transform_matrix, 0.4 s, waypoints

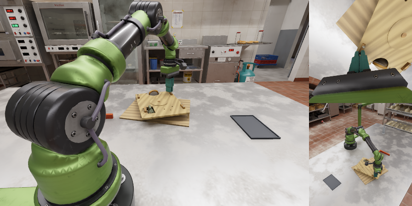R 536 -221 58, 0 0 -100, -71 71 0, 5. Camera -174 -122 314, 90 -2 -43, -3 -100 -1
matrix: -0.706 -0.708 -0.005 0.536 -0.708 0.706 -0.004 -0.221 0.006 0.000 -1.000 0.058; gripper: 0.005

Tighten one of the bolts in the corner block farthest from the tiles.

matrix: -0.989 -0.150 0.000 0.539 -0.150 0.989 -0.006 -0.225 0.001 -0.005 -1.000 0.058; gripper: 0.006
